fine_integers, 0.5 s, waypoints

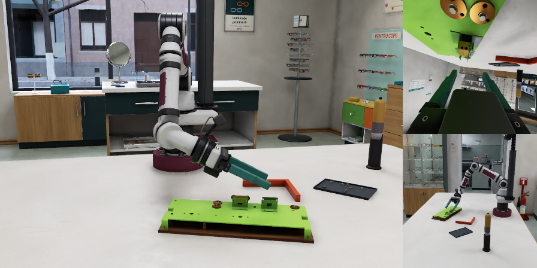R 463 117 89, 28 86 -42, -96 29 -5, 62. Camera 1318 -231 385, -95 22 -20, 23 97 1
46317,11688,8888,-12685,16592,7574,6241

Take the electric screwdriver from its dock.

42893,19411,11475,-17965,13259,6920,6241
